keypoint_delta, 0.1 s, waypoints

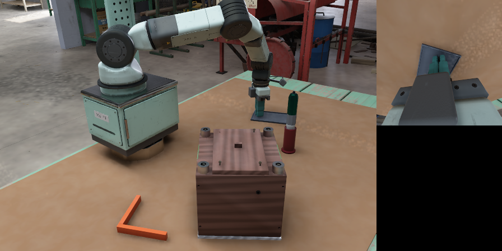R 270 617 1328, 0 100 0, -15 0 99, 6. Camera 634, -2 45 89, 100 4 0

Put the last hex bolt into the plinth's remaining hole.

R496484487499500506502500494
